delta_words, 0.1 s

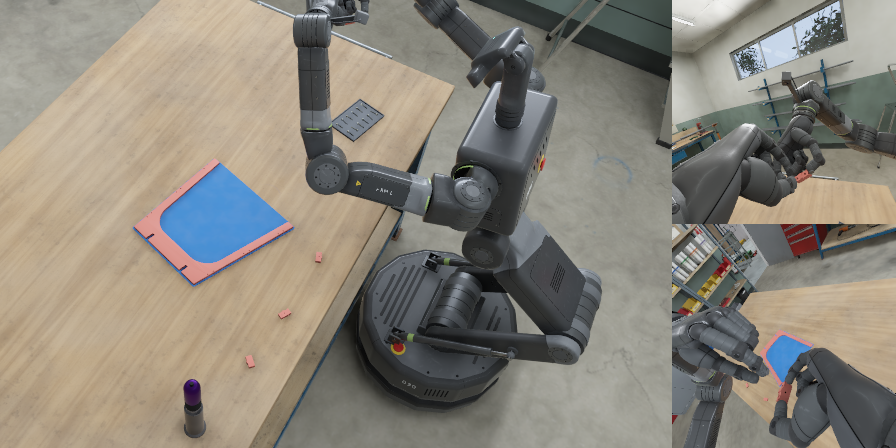R 172 1178 1450, 15 45 -88, -91 41 6, 13, tips 17 27 106, 17 67 107, 6 45 63, -10 43 56, -22 42 51. L 149 1133 1430, 39 78 49, 15 47 -87, 7, tips 15 -31 125, 16 -62 125, 6 -44 74, -10 -40 66, -21 -39 60. Base. Camera 1631, 10 80 59, 99 -12 0

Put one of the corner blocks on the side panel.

R left 1 near 2 tipaway 0 close 13t500505498i501495498m500500500r500500500l500500500 L left 1 near 2 tipaway 0t500500500i500499500m500500500l501500500 B500499500
